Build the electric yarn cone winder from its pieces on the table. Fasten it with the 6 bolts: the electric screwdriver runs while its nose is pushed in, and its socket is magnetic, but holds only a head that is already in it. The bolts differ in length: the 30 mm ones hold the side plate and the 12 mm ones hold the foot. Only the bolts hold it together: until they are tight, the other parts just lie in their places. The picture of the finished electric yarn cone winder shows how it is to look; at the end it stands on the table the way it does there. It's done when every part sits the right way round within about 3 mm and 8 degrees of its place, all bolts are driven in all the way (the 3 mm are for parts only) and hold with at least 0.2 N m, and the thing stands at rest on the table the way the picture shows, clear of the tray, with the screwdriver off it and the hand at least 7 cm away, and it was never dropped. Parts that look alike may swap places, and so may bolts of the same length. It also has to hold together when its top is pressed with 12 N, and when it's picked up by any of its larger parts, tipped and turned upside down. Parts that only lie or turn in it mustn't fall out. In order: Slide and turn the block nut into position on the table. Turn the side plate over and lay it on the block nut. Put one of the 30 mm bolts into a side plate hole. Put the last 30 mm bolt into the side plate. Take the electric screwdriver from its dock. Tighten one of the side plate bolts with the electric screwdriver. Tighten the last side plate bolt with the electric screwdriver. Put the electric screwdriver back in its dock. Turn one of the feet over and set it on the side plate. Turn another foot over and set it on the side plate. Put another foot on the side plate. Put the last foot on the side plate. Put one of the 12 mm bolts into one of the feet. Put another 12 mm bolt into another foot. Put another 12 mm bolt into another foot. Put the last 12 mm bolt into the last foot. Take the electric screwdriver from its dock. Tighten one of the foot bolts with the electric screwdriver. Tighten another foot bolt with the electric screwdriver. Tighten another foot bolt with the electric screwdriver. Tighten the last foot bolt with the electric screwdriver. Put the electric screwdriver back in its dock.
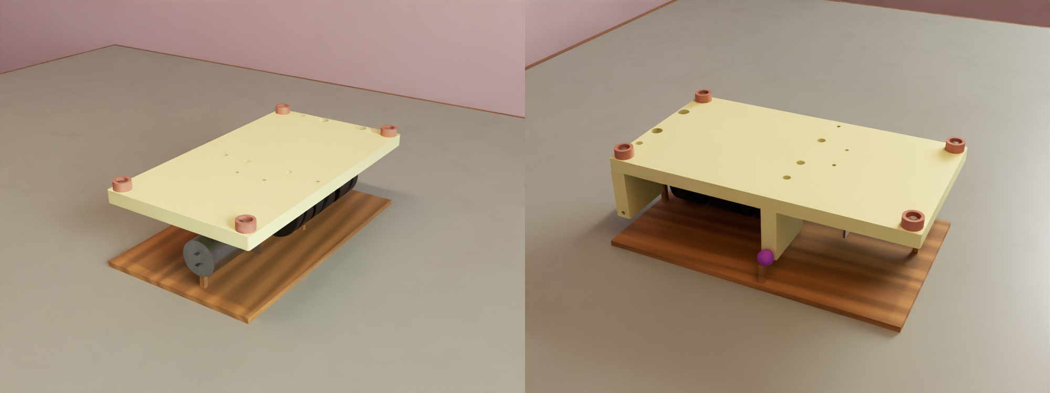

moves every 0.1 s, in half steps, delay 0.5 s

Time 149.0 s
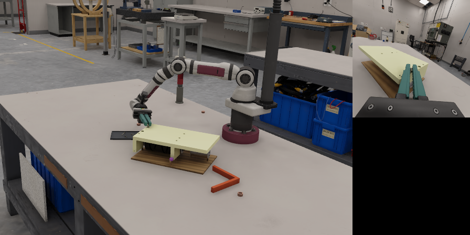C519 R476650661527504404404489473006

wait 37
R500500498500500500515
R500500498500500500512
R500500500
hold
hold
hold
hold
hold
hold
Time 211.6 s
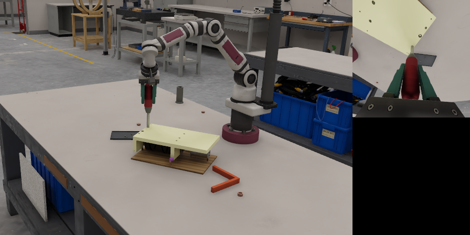C519 R475627664497594535400500491034

R500508498
hold
hold
R498508500
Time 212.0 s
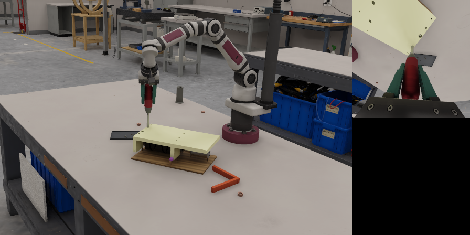C519 R476627664497594535400500491034

hold
hold
R500508498
hold
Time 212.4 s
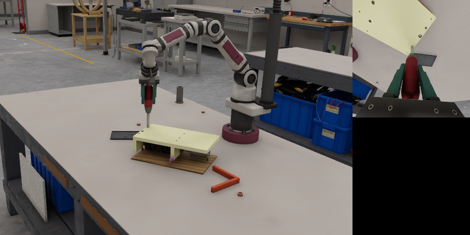C519 R476628664497594535400500491034

R500508500
hold
hold
hold
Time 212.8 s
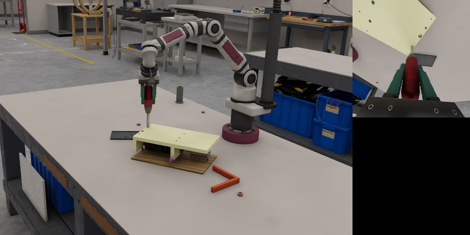C519 R475628664497594535400501491034

R500508498
hold
hold
R498508500
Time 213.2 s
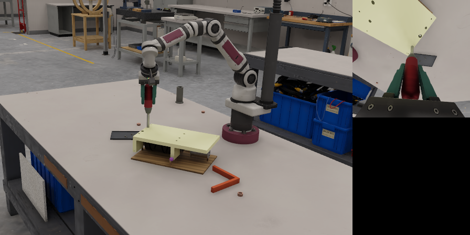C519 R475628664497594535400500491034

hold
hold
R500508498
hold
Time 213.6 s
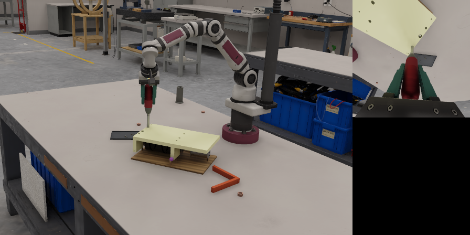C519 R476628664497594535400500491034

hold
hold
hold
hold
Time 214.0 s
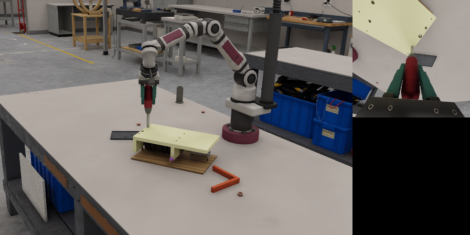C519 R475628664497594535400501491034

hold
R500508500
hold
hold
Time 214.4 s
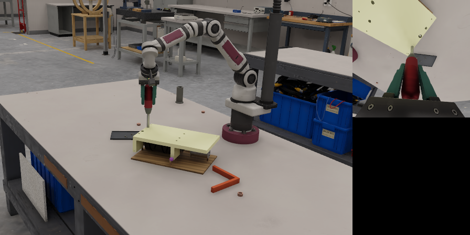C519 R476628664497594535400500491034

hold
hold
hold
hold
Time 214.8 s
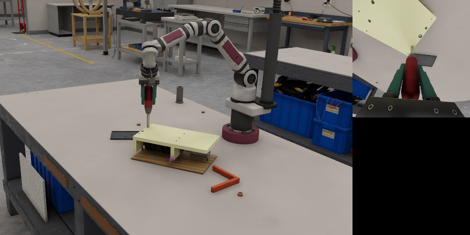C519 R476628664497594535400500491034

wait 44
R498504498
R498494498
R498480498
R499468496
R498460487
R497466473
R495474462
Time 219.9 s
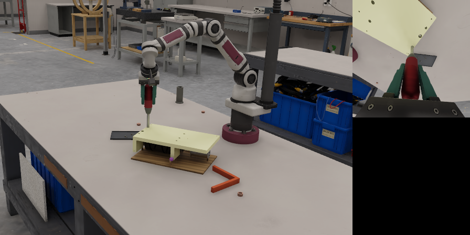C519 R475627664497594535400501491034

R494484456
R493492460
R496498475
hold
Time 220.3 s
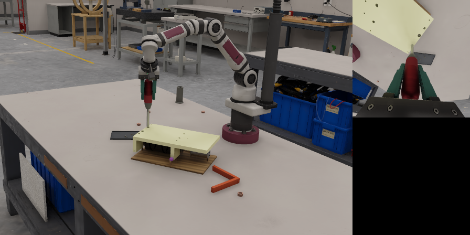C519 R475621661497594534400500491034

hold
hold
hold
hold
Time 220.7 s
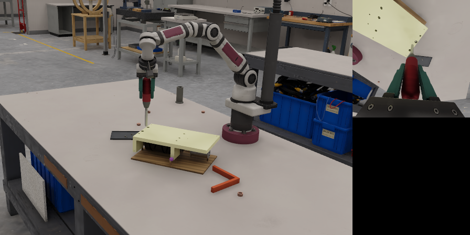C519 R474619654497594534400500491034

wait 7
R498500500
R492504499
R489508496
R487512494
R487514494
R491514494
R496510497
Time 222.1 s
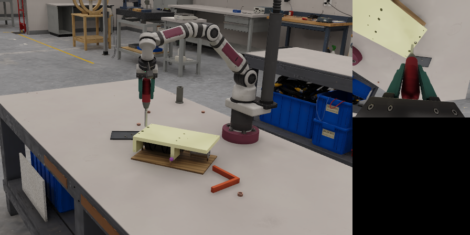C519 R474619653497594534400500491034

R498504498
hold
hold
hold
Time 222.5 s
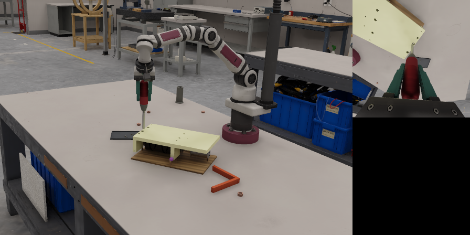C519 R471622652497594534400500491034

hold
R500502500
R500506500
R500508500
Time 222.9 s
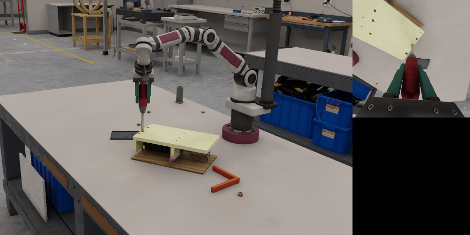C519 R471623652497594534400500491034

R500508500
R502508500
R502510500
hold
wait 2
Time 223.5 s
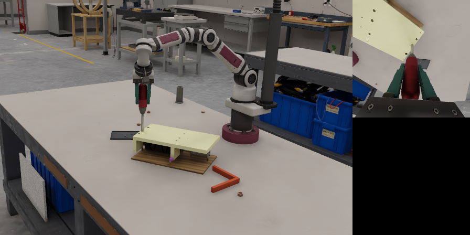C519 R471625652497594534400500491034

R500506500
R500508500
hold
hold
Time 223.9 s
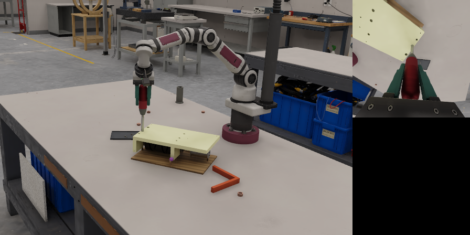C519 R471626652497594534400500491034

hold
R500506500
hold
R500506500
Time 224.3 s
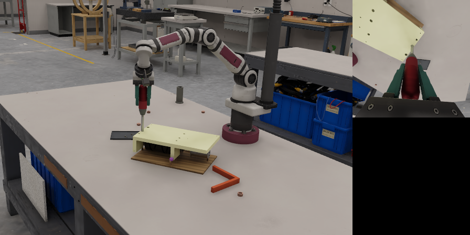C519 R471626652497594534400500491034

R500506500
hold
R500508500
hold
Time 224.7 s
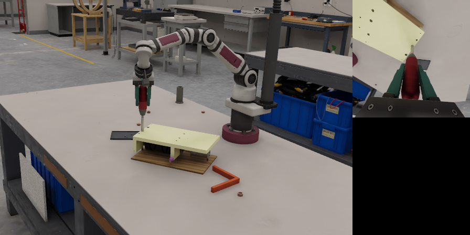C519 R471626652497594534400500491034

R500506500
hold
hold
hold
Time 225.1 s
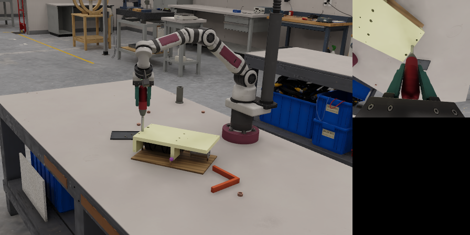C519 R471626652497594534400500491034

R500506500
hold
hold
R500508500
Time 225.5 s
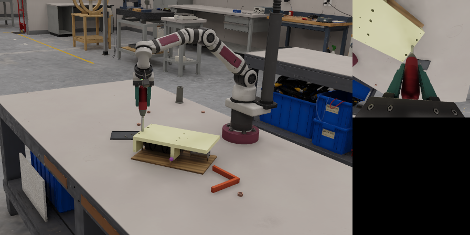C519 R471627652497594534400500491034

hold
R500506500
hold
hold
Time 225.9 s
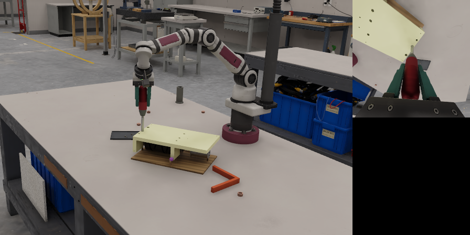C519 R471627652497594534400500491034

R500506500
R500508500
hold
R500506500
